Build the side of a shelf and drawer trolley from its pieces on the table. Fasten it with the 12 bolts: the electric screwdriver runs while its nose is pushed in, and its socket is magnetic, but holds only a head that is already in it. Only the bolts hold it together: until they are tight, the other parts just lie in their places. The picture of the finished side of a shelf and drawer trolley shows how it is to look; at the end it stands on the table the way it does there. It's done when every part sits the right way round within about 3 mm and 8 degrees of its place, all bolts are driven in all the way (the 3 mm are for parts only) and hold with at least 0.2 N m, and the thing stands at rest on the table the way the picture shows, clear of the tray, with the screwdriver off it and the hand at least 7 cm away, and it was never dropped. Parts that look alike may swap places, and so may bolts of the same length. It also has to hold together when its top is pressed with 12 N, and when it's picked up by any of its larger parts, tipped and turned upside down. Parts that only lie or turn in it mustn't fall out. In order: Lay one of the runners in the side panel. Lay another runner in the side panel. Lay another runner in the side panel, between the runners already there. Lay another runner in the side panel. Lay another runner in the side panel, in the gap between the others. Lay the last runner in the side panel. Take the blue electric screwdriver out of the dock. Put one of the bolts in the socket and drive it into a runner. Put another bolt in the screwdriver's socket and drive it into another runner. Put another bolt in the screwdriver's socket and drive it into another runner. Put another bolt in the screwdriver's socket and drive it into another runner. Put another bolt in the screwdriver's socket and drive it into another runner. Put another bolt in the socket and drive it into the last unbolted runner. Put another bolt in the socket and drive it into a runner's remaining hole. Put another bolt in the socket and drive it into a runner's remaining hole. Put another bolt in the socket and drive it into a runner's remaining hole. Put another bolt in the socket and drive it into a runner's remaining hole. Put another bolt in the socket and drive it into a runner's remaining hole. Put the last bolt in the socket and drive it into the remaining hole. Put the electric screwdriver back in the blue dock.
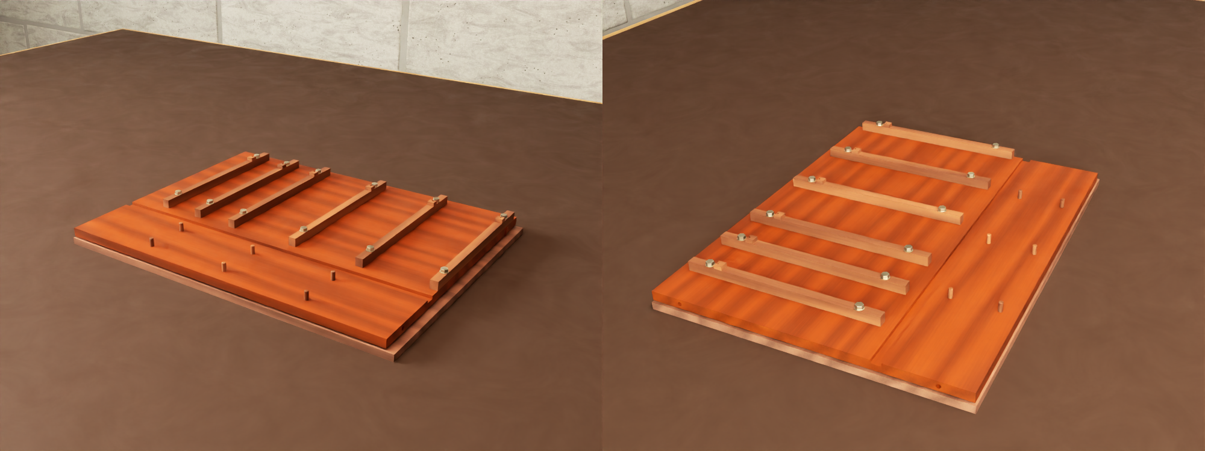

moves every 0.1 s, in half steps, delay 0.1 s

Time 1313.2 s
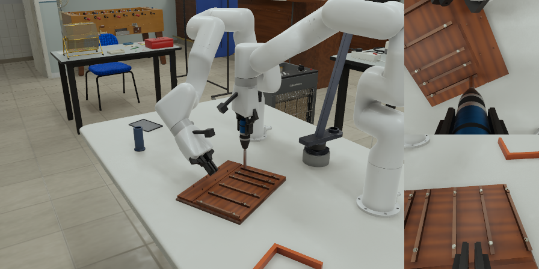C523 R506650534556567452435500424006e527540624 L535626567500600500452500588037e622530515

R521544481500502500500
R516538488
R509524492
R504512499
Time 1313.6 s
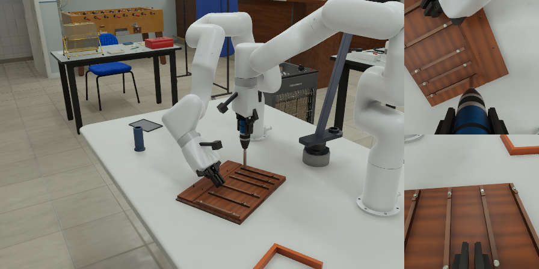C523 R511659530556567452434500424006e525544619 L535626567500600500452500588037e622530515

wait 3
R500500500
hold
R500504500
R500508500
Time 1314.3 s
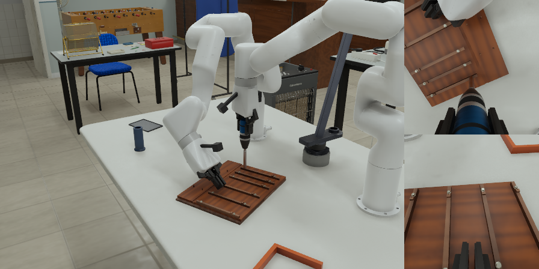C523 R511659530556567451434500425006e524544618 L535626567500600500452500588037e622530515

R500510500
R500508500
R500508500
R500510500
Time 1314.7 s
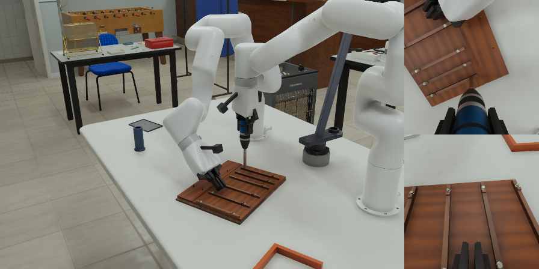C523 R511661530556567451434500425006e524545617 L535626567500600500452500588037e622530515

R500510500
R500512500
hold
hold
